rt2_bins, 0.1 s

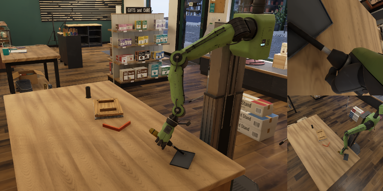R 9 -593 18, -48 -14 -87, 58 -79 -19, 0, tips 35 65 102, 20 39 66, 5 38 66, -10 36 60. Base. Camera 1005 -1273 750, -81 47 -34, 49 87 1

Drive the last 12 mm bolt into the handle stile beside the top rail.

0 128 131 127 126 127 125 255 128 128 128 128 128 128 128 128 128 128 128 128 128 128 128
